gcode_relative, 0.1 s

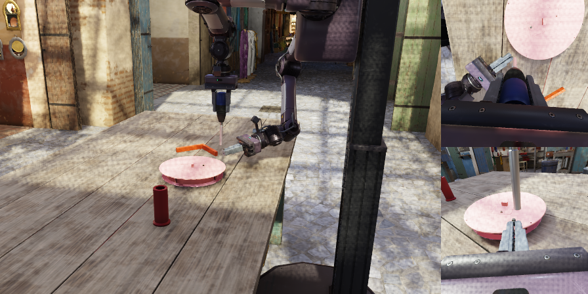R 374 -18 826, 76 62 -20, 63 -78 0, 2. L 393 -12 991, -1 0 -100, 100 2 -1, 37. Base. Camera 35 1320 1273, 25 -92 -30, -96 -26 1

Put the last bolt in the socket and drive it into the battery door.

T1 G91 G1 X0.0 Y0.0 Z0.0 A0.0 B0.0 C0.0 S2.8
T2 G91 G1 X0.0 Y0.0 Z-1.0 A0.0 B0.0 C0.0 S0.1
